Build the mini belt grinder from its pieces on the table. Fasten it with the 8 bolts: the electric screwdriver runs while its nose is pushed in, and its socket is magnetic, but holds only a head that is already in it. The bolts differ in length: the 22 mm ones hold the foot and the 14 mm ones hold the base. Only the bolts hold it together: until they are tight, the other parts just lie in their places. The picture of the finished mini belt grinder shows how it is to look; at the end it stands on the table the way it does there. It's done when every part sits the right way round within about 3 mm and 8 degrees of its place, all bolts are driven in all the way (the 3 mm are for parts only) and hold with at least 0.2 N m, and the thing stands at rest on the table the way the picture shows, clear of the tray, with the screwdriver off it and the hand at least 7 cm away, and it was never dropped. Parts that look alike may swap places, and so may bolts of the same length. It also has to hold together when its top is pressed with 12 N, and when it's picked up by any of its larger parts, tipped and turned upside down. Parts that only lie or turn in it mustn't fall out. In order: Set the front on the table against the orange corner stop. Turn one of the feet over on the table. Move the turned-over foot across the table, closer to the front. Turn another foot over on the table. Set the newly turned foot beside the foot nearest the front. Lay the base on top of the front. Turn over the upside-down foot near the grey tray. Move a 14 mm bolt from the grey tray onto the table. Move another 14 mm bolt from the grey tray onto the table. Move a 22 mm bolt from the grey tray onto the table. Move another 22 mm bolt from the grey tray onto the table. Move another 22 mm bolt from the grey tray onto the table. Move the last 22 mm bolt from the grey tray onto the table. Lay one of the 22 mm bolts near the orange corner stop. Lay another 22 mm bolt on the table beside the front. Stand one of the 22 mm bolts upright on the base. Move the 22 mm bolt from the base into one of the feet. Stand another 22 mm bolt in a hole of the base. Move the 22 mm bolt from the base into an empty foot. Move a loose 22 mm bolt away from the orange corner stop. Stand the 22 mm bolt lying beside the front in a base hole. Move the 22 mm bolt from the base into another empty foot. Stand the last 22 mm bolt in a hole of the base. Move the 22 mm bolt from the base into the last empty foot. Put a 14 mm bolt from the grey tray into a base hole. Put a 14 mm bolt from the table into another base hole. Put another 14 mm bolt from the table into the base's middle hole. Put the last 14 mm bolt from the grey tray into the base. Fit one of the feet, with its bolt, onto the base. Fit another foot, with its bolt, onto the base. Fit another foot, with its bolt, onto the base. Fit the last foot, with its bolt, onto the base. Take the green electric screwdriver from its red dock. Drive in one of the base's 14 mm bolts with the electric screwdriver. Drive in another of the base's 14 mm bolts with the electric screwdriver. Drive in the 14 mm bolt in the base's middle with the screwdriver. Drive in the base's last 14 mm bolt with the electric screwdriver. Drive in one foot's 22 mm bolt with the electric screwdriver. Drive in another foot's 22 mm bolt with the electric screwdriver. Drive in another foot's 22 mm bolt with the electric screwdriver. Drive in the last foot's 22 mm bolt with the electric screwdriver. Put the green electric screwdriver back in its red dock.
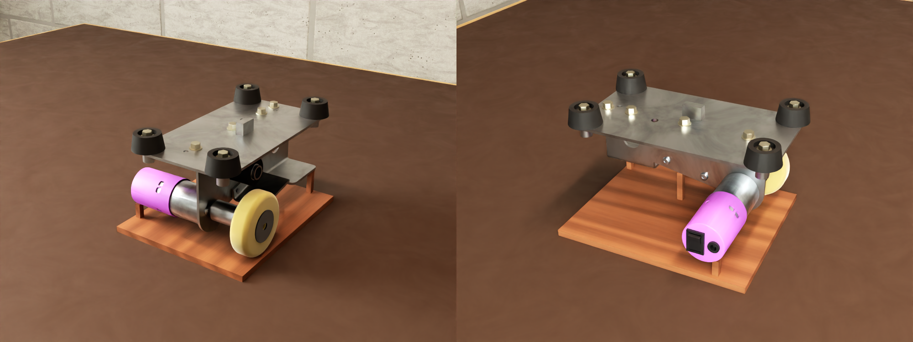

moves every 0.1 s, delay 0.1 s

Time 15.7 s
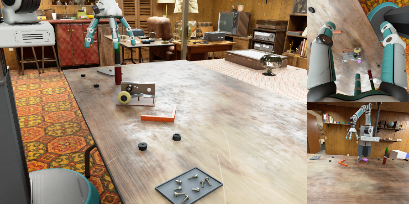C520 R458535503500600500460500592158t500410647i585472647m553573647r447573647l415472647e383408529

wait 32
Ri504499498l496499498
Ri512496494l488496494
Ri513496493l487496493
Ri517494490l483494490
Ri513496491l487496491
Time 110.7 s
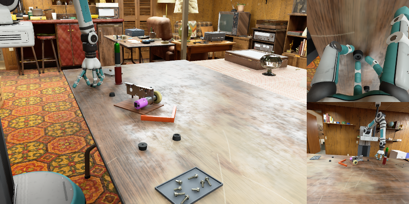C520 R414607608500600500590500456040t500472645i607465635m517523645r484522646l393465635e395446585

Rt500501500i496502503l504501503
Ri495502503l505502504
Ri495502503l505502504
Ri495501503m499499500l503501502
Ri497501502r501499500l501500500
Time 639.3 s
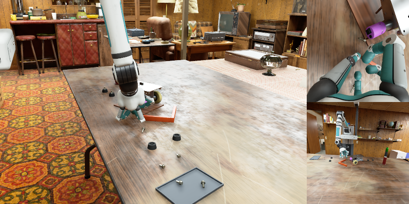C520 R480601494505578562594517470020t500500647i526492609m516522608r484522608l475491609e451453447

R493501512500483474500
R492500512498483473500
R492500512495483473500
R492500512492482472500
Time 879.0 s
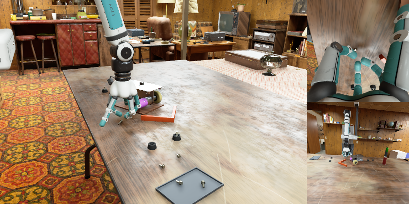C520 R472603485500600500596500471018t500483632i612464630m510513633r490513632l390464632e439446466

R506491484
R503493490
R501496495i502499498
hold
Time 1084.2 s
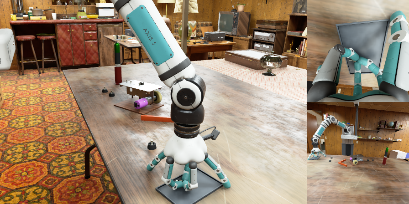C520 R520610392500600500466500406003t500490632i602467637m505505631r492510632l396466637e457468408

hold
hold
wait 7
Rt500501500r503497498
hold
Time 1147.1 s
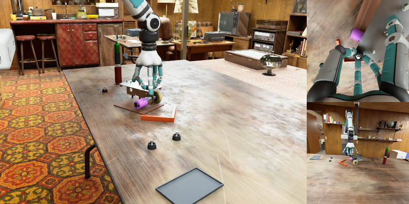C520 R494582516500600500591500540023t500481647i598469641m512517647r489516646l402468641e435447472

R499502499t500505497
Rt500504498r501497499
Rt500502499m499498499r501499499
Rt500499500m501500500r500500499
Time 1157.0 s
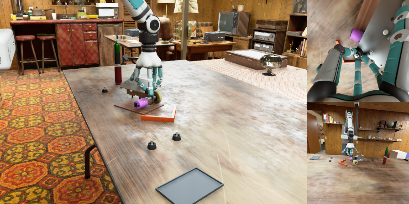C520 R494582515500600500591500540021t500481645i610464631m510514646r489515646l392465634e436448473

Rl496499496
hold
hold
hold
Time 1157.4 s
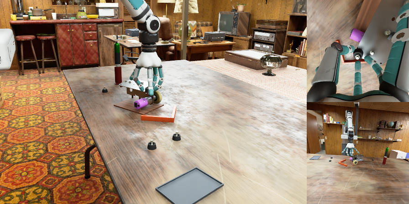C520 R494583515500600500591500540038t500473647i612463629m516522647r485521646l391465633e436448473

hold
hold
hold
Rl494498494
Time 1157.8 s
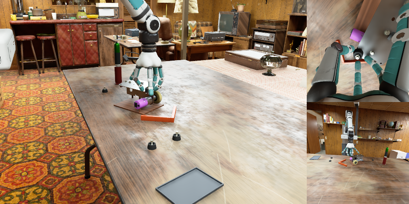C520 R494583515500600500591500540038t500472647i613463629m516522647r484521646l392465633e436448473

hold
Rl496499496
Rl496499496
hold
Rl496498496
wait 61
R500498499
R500493499
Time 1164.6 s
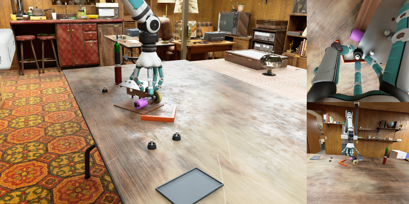C520 R494583515500600500591500540038t500472647i613463629m516522647r484521646l388463630e436448473

R500489498
R499485498
R499483499
R498482501
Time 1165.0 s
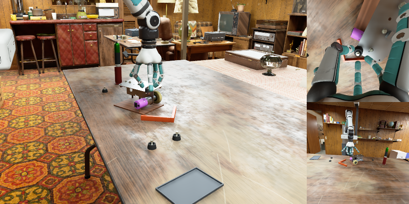C520 R494578515500600500591500540038t500472647i613463629m516522647r484521646l388463630e435446472

R497482503
R497482505
R496484506
R496486506
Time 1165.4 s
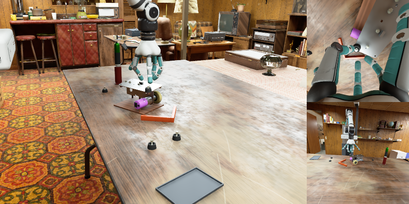C520 R493571517500600500591500540038t500472647i613463629m516522647r484521646l388463630e432442471

R497489506
R498493503
hold
hold
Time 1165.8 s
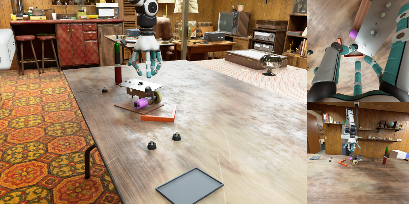C520 R492567520500600500591500541038t500472647i613463629m516522647r484521646l388463630e430440471

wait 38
Rt500501500i500500501
Rt500505501i485505510m501501498r499501498l513504509
Rt500512502i452515514m498497484r501498484l548516513
Rt500519502i428523494m497496470r503496471l575525492
Rt500520500i435521475m500500467r500500467l569523471
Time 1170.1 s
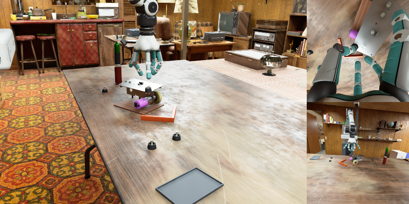C520 R492567519500600500591500540036t500475648i605466635m516522645r485521645l395466636e430440471

Rt500514498i461513470l539513463
Rt500508497i484505482m503504492r497504492
Rt500504499i493502493m502503497r498503497l504501491
Rt500502499i496501495m501502498
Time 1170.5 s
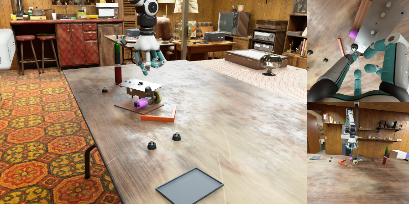C520 R492567519500600500591500540019t500497648i530490615m515520610r486520610l473491611e430440471

Rt500502499i497501495m501501498
hold
R498500501
R495503505500498500500i500500499
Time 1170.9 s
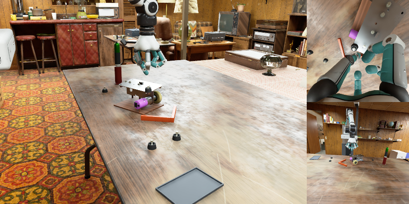C520 R492567520500600500591500540020t500500647i526491609m516522608r485521609l474492609e430440471

R491507511500495500500
R487511518500493500500
R483513525500491500500
R480514529500490500500
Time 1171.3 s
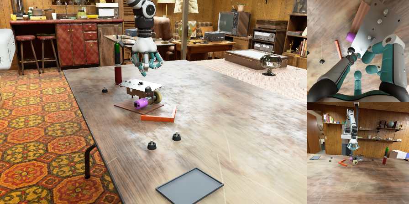C520 R490569523500600500589500545020t500500646i526491608m516522608r484521609l474492609e429442474

R480514529501490500500
R484511524501492499500
R489509517500494500500
R493505511500495500500
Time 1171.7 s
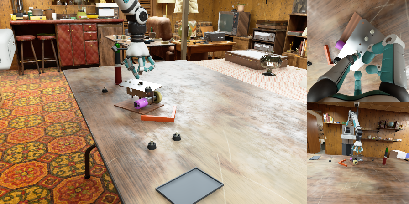C520 R481576537500600500582500558020t500500646i526491608m516522608r485521609l474492609e427447482

R495503506501497500500
hold
R499499499
hold
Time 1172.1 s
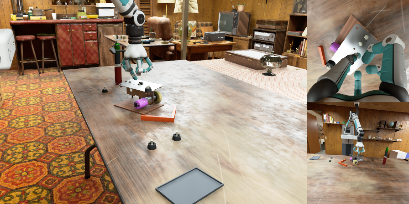C520 R479578540500600500579500562020t500500646i526491608m516522608r485521609l474492609e426448484

hold
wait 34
R499501498
R500503498
R500505498
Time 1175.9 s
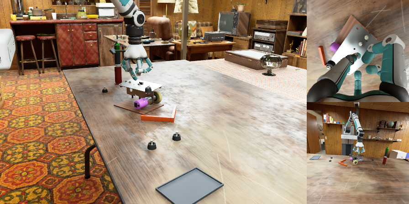C520 R479579540500600500579500562020t500500646i526491608m516522608r485521609l474492609e426449484

R500504498
R500504498
R500504498
R500503498
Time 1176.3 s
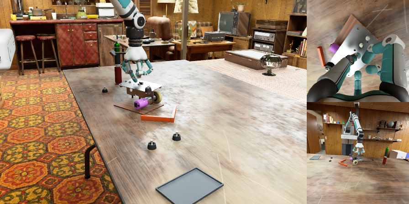C520 R479581540500600500579500562020t500500646i526491608m516522608r485521609l474492609e427450484

hold
R499499499
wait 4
R500500499
hold
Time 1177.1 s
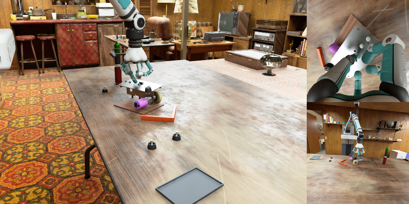C520 R479582540500600500579500562020t500500646i526491608m516522608r485521609l474492609e427450484

R500501499
hold
R499501499
hold
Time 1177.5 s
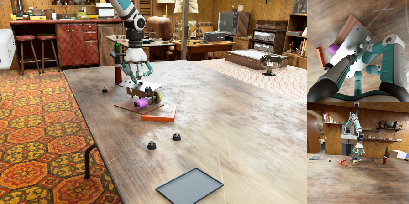C520 R479582540500600500579500562020t500500646i526491608m516522608r485521609l474492609e428451485

hold
R500500499
Rt500499501
hold
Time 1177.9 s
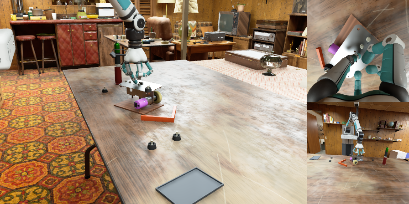C520 R479583540500600500579500562020t500501646i526491608m516522608r485521609l474492609e428451485

hold
hold
hold
hold
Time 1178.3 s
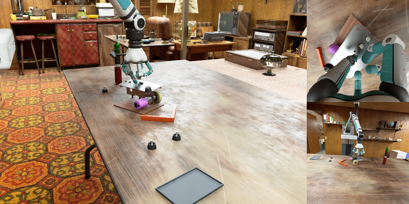C520 R479583540500600500579500562020t500501646i526491608m516522608r485521609l474492609e428451485

Rt500498501
hold
hold
hold
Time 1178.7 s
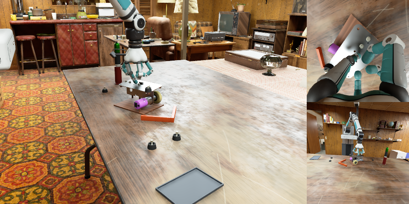C520 R479583540500600500579500562020t500500646i526491608m516522608r485521609l474492609e428451485

hold
hold
hold
hold
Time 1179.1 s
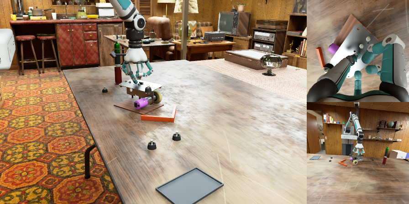C520 R479583540500600500579500562020t500500646i526491608m516522608r485521609l474492609e428451485

hold
hold
Rt500498501
hold
hold
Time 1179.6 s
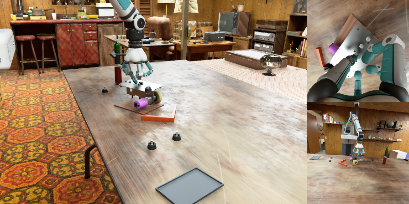C520 R479583540500600500579500562020t500500646i526491608m516522608r485521609l474492609e428451485

hold
hold
hold
hold
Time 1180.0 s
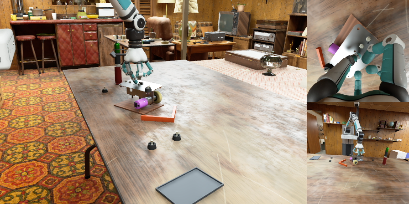C520 R479583540500600500579500562020t500500646i526491608m516522608r485521609l474492609e428451485

hold
hold
hold
hold
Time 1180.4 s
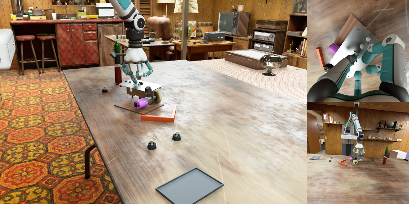C520 R479582540500600500579500562020t500500647i526491608m516522608r484521609l474492609e428451485

Rt500499500
hold
hold
hold
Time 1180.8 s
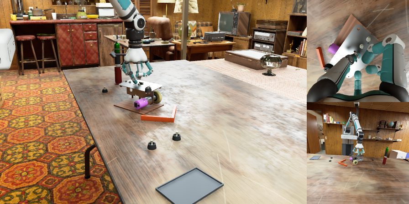C520 R479583540500600500579500562020t500499646i526491608m516522608r484521609l474492609e428451485

Rt500500501
hold
hold
hold
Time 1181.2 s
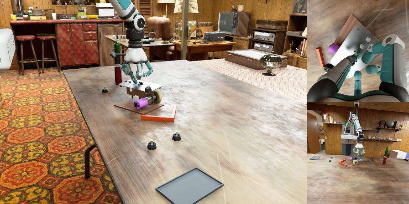C520 R479582540500600500579500562020t500500647i526491608m516522608r484521609l474492609e428451485

hold
Rt500498501
hold
hold
hold
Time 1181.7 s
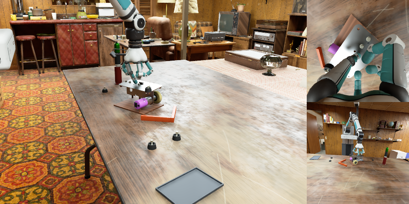C520 R479582540500600500579500562020t500500647i526491608m516522608r484521609l474492609e428451485

hold
Rt500498500
Rt500497500
Rt500498500
Rt500499500
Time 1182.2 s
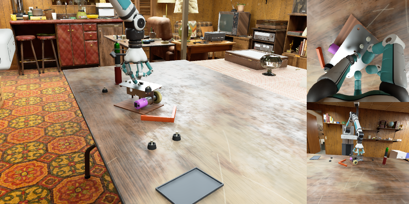C520 R479582540500600500579500562020t500499647i526491608m516522608r484521609l474492609e428451485

hold
hold
hold
Rt500498501
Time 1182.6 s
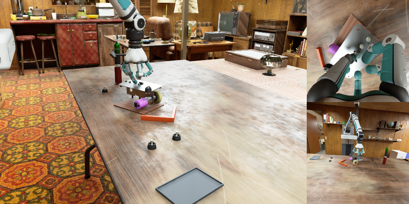C520 R479583540500600500579500562020t500499646i526491608m516522608r484521609l474492609e428451485

R499500499
Rt500498502
hold
Rt500501500
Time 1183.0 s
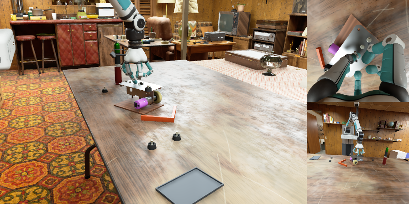C520 R479583540500600500579500562021t500498647i526491608m516522608r484521609l474492609e428451485

hold
Rt500502499
R501498500
R502496501
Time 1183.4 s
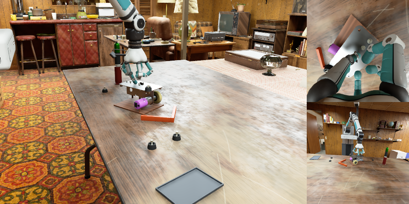C520 R479583540500600500579500562020t500500647i526491608m516522608r484521609l474492609e428451485

R503496503
R504497504
R504498505
R504499505
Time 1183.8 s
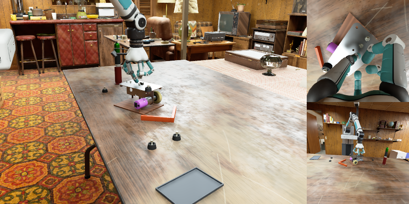C520 R480582541500600500579500562020t500500646i526491608m516522608r484521609l474492609e428452485

R503500505
R503499505
R502499504
hold
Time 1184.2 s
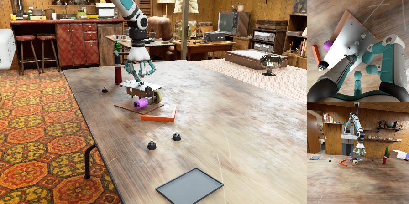C520 R482582544500600500579500562020t500500646i526491608m516522608r484521609l474492609e429454486

R500500500
hold
R499500499
R499500498
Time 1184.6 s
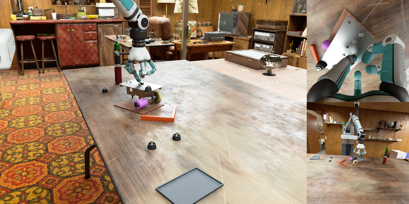C520 R483582545500600500579500562020t500500646i526491608m516522608r484521609l474492609e429455487

hold
R500500498
R500499499
hold
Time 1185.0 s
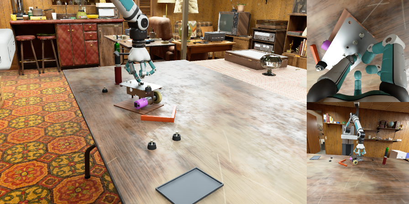C520 R483583545500600500579500562020t500500646i526491608m516522608r484521609l474492609e429455487

hold
hold
hold
hold
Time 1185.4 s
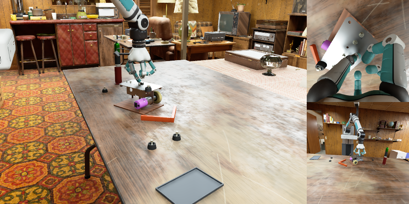C520 R483583545500600500579500562020t500500646i526491608m516522608r484521609l474492609e429455487

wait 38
R500496499
R500492499
R499489498
R499489498
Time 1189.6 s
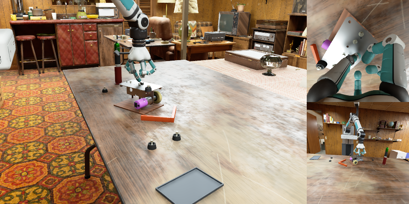C520 R483581545500600500579500562020t500500646i526491608m516522608r484521609l474492609e429454486

R500490499
R500491500
hold
R499497499
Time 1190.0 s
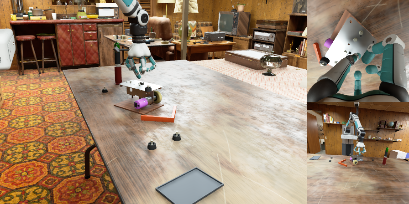C520 R483578545500600500579500562020t500500646i526491608m516522608r484521609l474492609e428452485

hold
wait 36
Rt500497501i501500503m500501502r499501501l499500502
Rt500479508i511497520m504506517r496506517l489496519
Rt500451510i541487536m516523535r483523535l459487535
